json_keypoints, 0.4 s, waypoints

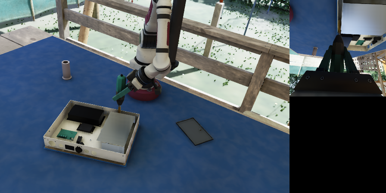R 268 35 141, 20 -63 -75, 95 30 0, 34. Camera 969 546 768, -71 -39 -58, -54 84 9
{"arm": {"points": [244.4, 110.6, 230.7, 242.8, 26.5, 141.0, 294.1, 42.9, 140.8]}}

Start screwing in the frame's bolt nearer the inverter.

{"arm": {"points": [245.2, 109.1, 224.4, 259.5, 30.2, 134.6, 278.5, 36.2, 134.5]}}
